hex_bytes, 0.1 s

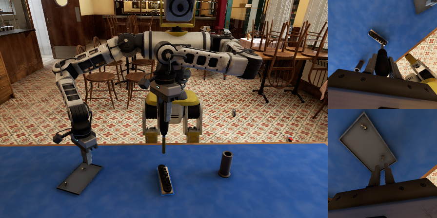R -295 546 643, 0 100 -1, -75 1 66, 13. L 5 325 614, 0 100 0, -54 0 84, 31. Base. Camera 588, 1 44 90, 100 -2 0

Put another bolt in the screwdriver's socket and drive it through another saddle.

80780A8248027FA82AE1B800800800800800800FFF800800800
